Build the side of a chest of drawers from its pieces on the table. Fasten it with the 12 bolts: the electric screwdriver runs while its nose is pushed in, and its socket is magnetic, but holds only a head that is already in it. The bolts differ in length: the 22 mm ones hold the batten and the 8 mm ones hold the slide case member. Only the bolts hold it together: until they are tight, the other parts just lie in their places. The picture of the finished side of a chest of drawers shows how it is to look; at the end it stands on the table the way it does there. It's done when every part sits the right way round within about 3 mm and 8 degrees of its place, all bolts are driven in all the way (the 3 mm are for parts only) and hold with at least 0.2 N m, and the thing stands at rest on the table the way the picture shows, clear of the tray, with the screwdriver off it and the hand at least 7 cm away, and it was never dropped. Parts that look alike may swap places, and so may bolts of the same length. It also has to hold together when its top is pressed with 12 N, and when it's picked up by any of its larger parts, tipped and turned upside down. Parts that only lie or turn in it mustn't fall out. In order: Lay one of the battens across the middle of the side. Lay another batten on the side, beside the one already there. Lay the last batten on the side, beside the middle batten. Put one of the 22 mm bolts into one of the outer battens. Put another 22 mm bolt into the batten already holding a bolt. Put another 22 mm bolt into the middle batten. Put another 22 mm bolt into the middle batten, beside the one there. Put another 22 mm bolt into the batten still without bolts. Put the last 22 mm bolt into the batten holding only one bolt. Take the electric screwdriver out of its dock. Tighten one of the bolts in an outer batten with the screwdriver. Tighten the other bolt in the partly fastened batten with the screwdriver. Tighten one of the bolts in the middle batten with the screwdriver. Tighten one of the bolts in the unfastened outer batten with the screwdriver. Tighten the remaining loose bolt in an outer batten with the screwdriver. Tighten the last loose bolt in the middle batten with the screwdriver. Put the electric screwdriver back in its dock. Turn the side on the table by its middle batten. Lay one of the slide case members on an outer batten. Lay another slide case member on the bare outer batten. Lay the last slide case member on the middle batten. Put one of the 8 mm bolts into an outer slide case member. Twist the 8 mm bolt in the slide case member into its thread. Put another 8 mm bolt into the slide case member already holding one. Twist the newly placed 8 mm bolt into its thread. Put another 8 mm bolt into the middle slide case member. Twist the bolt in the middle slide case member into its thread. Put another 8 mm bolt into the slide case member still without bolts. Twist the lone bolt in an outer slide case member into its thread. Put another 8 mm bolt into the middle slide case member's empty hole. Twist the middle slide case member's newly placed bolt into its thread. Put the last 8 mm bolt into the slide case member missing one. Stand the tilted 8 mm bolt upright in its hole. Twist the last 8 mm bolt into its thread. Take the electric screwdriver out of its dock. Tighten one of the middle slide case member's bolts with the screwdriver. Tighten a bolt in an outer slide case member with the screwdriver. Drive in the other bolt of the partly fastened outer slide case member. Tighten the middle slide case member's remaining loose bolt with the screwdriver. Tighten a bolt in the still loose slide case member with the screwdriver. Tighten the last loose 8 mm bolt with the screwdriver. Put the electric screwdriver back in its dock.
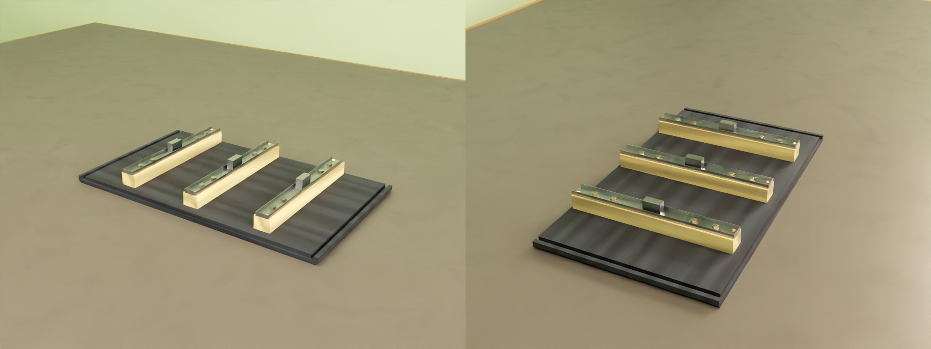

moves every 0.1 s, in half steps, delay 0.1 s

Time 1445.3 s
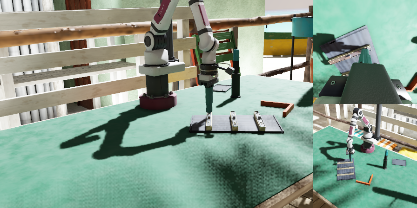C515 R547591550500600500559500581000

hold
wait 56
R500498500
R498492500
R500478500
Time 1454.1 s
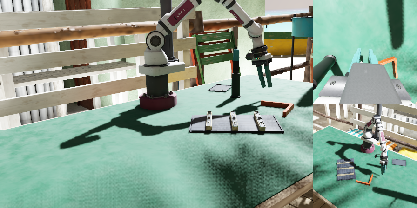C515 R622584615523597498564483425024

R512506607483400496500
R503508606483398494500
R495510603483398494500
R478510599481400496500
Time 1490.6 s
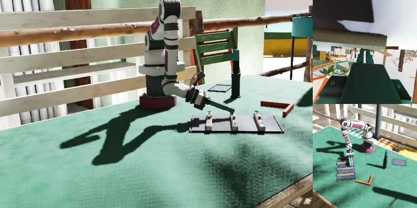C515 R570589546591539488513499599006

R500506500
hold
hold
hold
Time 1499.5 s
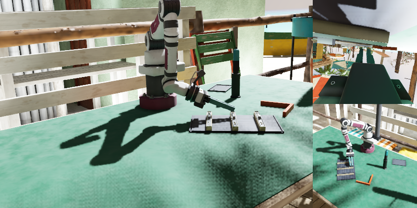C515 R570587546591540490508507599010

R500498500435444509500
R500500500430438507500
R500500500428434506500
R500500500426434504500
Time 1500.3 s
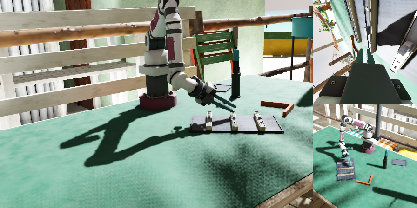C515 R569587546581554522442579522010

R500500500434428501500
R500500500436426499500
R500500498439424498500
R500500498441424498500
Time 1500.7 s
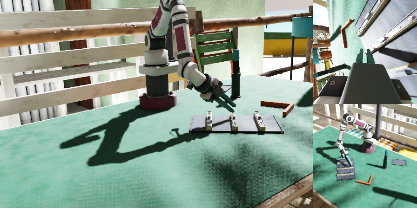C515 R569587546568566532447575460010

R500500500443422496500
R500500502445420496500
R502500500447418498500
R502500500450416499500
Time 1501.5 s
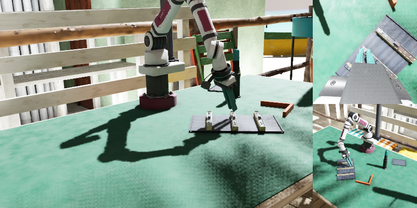C515 R569588546529591528554509416010

R498502502464410502500
R500500502466408502500
R500500500468408503500
R498502500470410505500
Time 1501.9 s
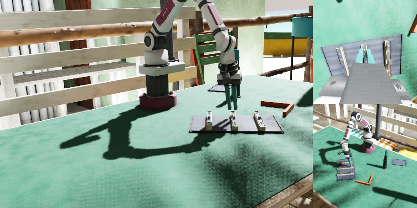C515 R569588546515597518592494461010

R498502500477418507500
R500502502481430508500
R502506502487452507500
R502510500494474505500
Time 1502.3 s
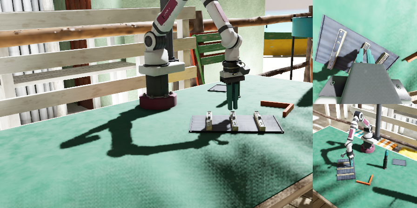C515 R568588546502600503595497531010

R500508500498490502500
hold
hold
hold
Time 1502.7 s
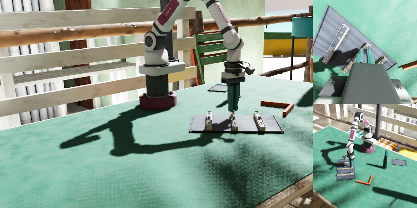C515 R569590546500600500590500543010

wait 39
R500500500500500500490
hold
hold
hold
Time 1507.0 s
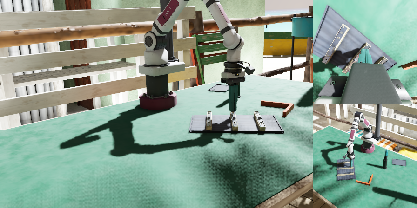C515 R569589546500600500591500542000

hold
R500504500
R500508500
R500508500
R500506498
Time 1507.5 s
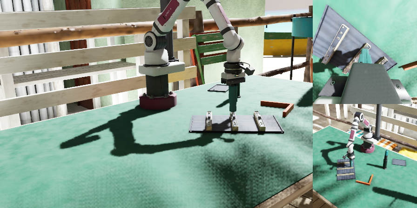C515 R569590546500600500591500542000

hold
R500504500
hold
hold
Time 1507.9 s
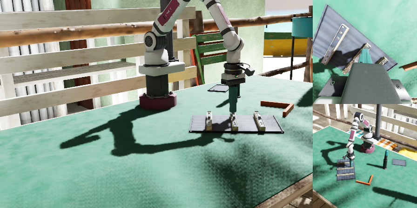C515 R569591546500600500591500542000

hold
hold
hold
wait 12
R500504500500520500500
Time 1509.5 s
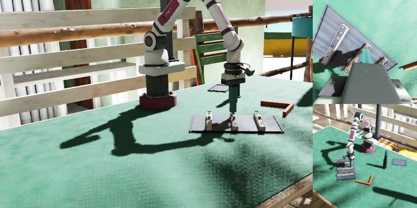C515 R569591546500600500591500542000

R500504500500562500500
R500504502500596500500
R500504500500608500500
R500502500502610500500
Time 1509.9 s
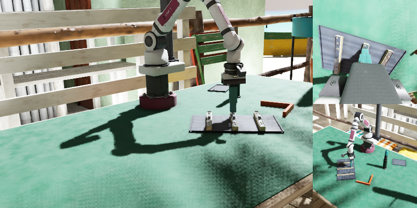C515 R569591546500600500600500494000

R500502500502610500500
R500502500500610500500
R500502500500610500500
R500502500500610500500
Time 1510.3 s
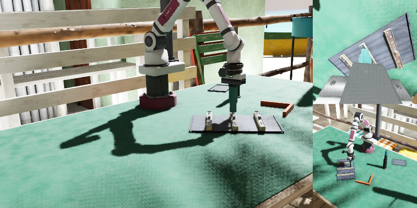C515 R569591546500600500572500430000

R500502500502610500500
R500502500502608500500
R498502500502608500500
R498502502500610500500
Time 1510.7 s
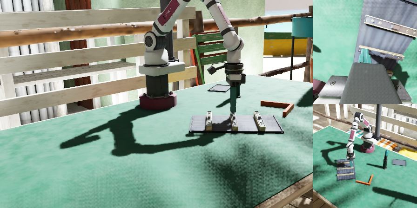C515 R569591546500600500489500401000

R500502502500610500500
R500502502502610500500
R500502500502608500500
R500502500502608500500
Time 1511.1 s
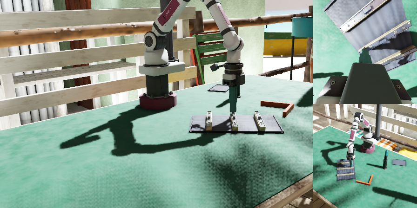C515 R569591546500600499420500440000

R500502500502610500500
R500502500502610500500
R500502500500608500500
R500502500500608500500
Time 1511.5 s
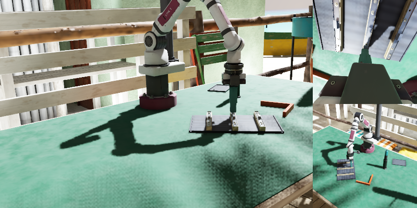C515 R569591546500600500401500517000

R500502500500610500500
R500502500502610498500
R500502500502608498500
R500502500500608500500
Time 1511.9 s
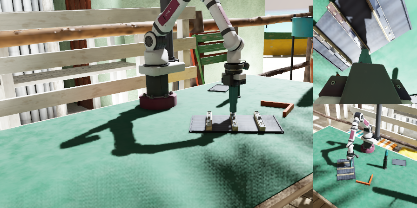C515 R569591546500600500444500583000

R500502500500608500500
R500502500500610500500
R500502500500610500500
R500502502500588500500
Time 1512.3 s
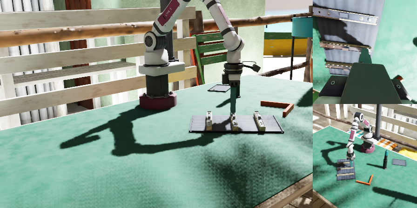C515 R569591546499600500522500598000

R500502502500546500500
hold
R500502500
hold
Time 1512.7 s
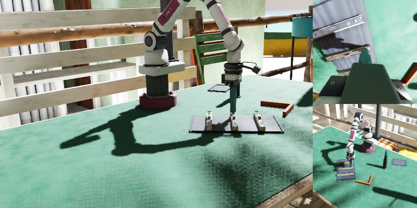C515 R569591546499600500550500586000

hold
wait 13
R500500500
R500496500
hold
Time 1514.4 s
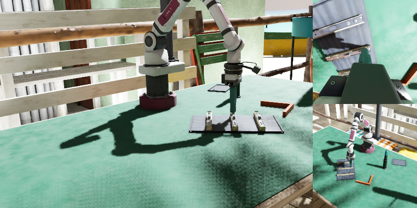C515 R569591546499600500550500587000

R500496500500486500500
R500498500500446500500
R500500500500410500500
R500500500500394500500
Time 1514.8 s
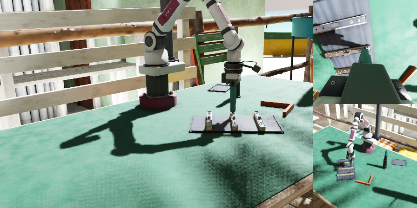C515 R569590546499600500534500594000

R500500500500392500500
R500500500500392500500
R500500500500392500500
R500500500500392500500
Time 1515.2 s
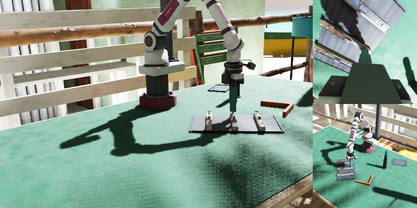C515 R569590546500600500457500590000

R500500500500392500500
R500500500500392500500
R500500500500392500500
R500500500498392500500
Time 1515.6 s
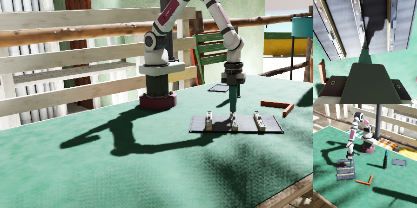C515 R569590546500600500409500541000

R500500500498392500500
R500500500500392500500
R500500500500392502500
R500500500498392502500
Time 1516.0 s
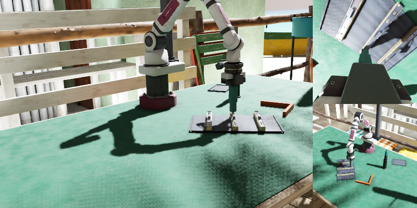C515 R569590546500600500411500454000

R500500500498392500500
R500500500500392500500
R500500500500406500500
R500502500500446500500
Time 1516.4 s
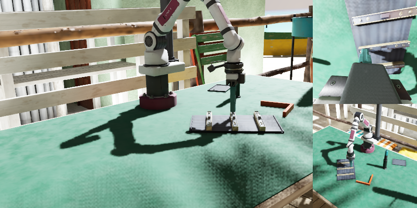C515 R569590546500600500471500404000

R500504500
R500504500
R500504500
hold
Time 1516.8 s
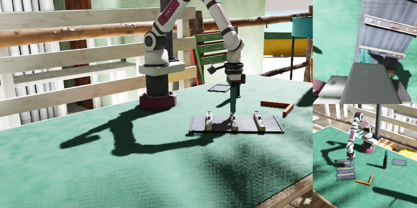C515 R569591546500600500495500400000

R500502500500512500500
R500502500500552500500
R500502502500590500500
R500502502500608500500
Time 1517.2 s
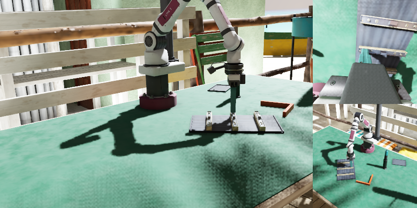C515 R569591546500600500487500401000

R498502502502610500500
R500502500502610500500
R500502500500608500500
R500502500500608500500
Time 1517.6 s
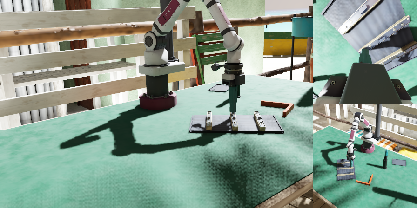C515 R569591546500600500415500447000

R498502500502608500500
R498502500502608500500
R498502500500608500500
R500502500500608500500
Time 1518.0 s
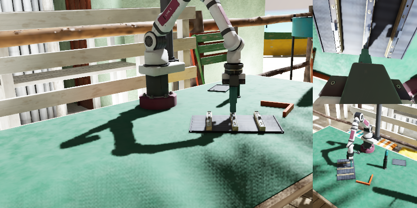C515 R569591546499600500403500524000

R500502500500608498500
R500502500500608498500
R500502500502608500500
R500502500502608500500
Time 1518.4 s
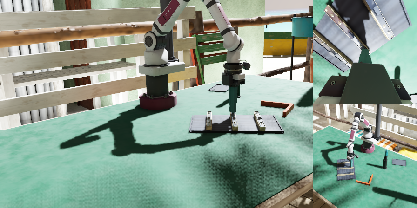C515 R569591546500600500441500581000

R500502500500608500500
R500502500500608500500
R498504500500596500500
R498502500500556500500
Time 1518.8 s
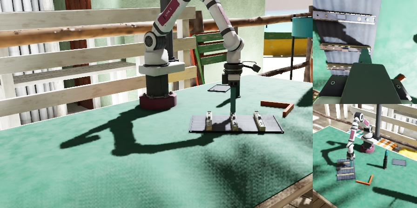C515 R569591546500600500527500596000

hold
R500504500500502500500
hold
hold
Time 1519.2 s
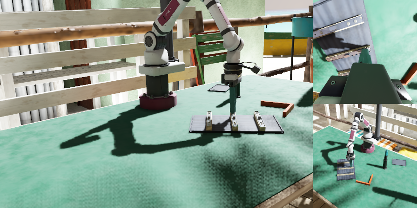C515 R569591546500600500550500586000

hold
hold
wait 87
R500500500
R500494500
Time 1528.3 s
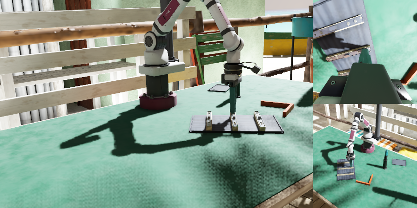C515 R569591546500600500550500586000

R500482500
R500468500500498500514
R496466517502484502509
R490474539503466506519
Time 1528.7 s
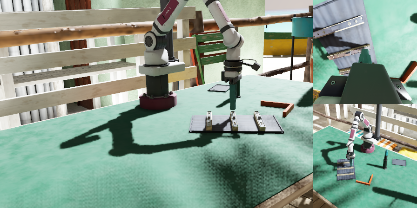C515 R569588546500600500550500587000

R483488562503442510500
R474502577505422513514
R466508578508410519500
R463508570506406521500
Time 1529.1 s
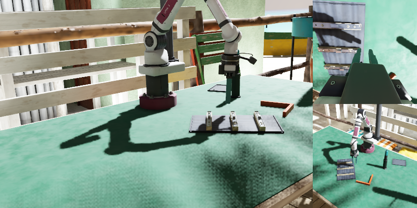C515 R565584558494600501513500599023

R462506562509404525500
R460504557511404529500
R461506552515406529500
R465506548517408530504
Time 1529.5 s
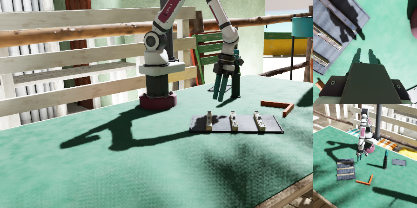C515 R557585571477597495446491584023

R469506548521406528500
R475504549527406525500
R483504552531408523497
R490504553532408521500
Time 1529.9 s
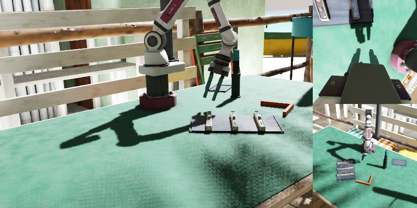C515 R551586580464593488412471537027

R498504555534408516500
R504502556536408514500
R508502557538408512500
R512504559537408510500
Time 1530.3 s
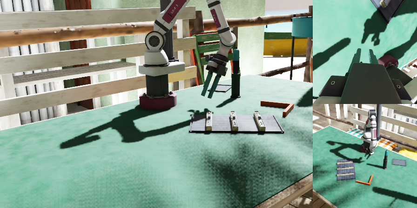C515 R550587593461591483419458459024

R518506558535408508500
R521506560535408506500
R518506558533406507500
R518504556531406507500
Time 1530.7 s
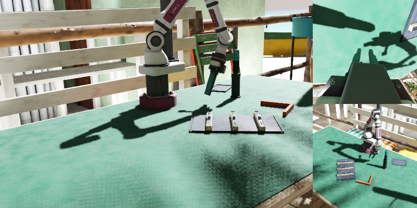C515 R553588606467593481469471410024

R518504556531406507500
R516504559529404505500
R514502557525404505500
R512500555523404506500
